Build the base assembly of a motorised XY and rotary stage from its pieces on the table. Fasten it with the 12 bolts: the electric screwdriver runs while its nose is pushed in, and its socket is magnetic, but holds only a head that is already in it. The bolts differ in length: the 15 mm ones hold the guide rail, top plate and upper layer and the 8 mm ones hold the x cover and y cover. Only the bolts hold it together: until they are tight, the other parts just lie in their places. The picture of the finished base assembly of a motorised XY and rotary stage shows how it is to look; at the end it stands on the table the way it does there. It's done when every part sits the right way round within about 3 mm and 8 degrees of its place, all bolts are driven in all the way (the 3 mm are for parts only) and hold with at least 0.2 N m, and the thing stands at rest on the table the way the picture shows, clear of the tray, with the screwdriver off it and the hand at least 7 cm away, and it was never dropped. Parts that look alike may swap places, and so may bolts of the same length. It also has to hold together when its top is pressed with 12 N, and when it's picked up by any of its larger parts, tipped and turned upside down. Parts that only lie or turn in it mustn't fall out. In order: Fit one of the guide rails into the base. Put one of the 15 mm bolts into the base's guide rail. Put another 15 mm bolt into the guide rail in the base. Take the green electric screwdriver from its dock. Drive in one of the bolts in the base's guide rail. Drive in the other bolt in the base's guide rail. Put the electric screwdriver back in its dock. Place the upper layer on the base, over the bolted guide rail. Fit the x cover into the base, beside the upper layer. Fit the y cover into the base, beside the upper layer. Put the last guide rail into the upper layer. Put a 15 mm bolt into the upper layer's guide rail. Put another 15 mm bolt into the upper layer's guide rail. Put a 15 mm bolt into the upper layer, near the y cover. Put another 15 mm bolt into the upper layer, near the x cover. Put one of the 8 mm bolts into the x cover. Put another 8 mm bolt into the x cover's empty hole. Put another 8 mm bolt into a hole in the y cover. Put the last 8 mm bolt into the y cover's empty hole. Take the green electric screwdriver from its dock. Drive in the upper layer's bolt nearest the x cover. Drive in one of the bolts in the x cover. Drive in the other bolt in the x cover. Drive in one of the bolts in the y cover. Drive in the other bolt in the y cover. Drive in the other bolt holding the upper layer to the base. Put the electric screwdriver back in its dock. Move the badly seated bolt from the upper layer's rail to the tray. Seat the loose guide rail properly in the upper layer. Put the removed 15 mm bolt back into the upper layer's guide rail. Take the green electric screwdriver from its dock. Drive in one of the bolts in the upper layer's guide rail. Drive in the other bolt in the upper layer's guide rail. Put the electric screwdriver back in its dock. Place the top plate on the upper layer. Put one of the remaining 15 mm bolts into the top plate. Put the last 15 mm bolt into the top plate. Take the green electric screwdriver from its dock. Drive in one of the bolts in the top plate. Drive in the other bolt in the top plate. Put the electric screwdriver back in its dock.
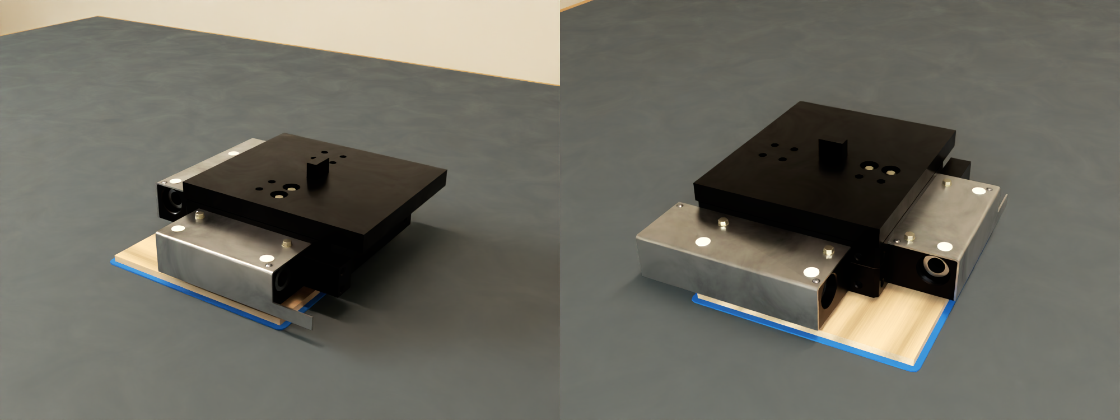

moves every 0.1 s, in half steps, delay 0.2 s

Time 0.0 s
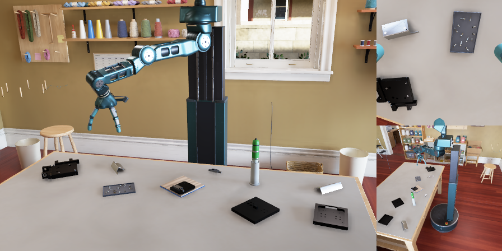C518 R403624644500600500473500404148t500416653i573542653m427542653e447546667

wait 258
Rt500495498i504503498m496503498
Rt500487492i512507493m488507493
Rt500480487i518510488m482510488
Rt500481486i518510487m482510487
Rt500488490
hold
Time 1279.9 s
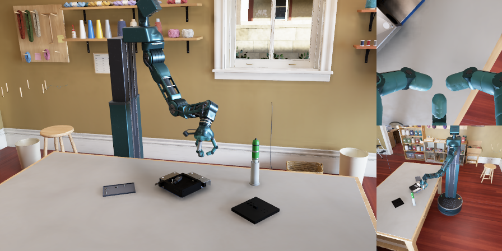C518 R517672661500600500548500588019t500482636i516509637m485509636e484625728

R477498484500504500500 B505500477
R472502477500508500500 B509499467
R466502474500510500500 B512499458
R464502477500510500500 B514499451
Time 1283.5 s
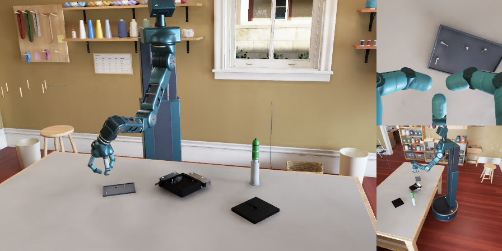C518 R401672616500600500600500499019t500482636i516509637m485509636e444625675

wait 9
R506508506501502504500
R516522516505502510500
R528542530508504520500
R537556540510506527500
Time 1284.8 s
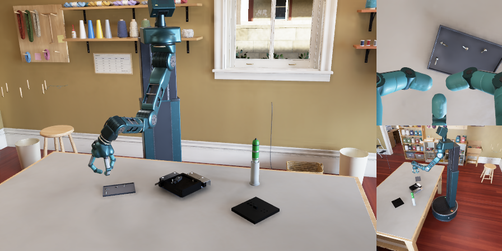C518 R402673616498600501600502499019t500482636i516509637m485509636e445626675

R539564542510508527500
R532562536509506522500
R521556524506504515500
R511546512504502508500
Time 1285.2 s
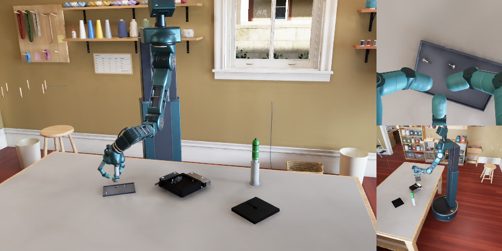C518 R408684624482598508598519495019t500482636i516509637m485509636e453632682

R503528505
hold
R500502500
hold
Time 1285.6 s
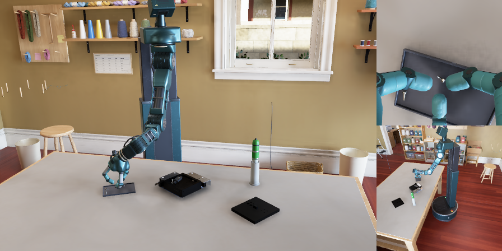C518 R410692627477597511597524494019t500482636i516509637m485509636e456634684

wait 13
Rt500501500i499499500m501500500
R502502501500498500500t500505500i496497500m504498500
R501506503499496502500
R503512503499494502500t500501500i499499499m501500500
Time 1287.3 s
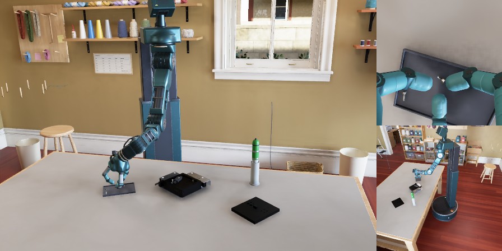C518 R410692627477597511597524494019t500482636i516509637m485509636e456634684

R503514503t500502498i496498497m503498498
R502514501t500503498i495497497m504498497
R500512500
R498508499i498499499
